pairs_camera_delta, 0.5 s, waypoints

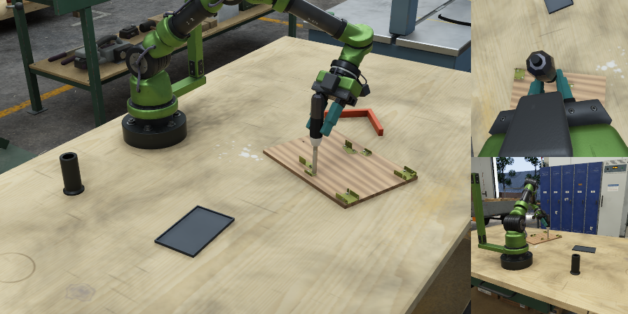R 187 -66 1393, -42 91 -4, -74 -32 60, 28. Camera 1503, -2 -88 -48

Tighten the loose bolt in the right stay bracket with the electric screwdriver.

position x=+0 y=+4 z=+2 grip=-28
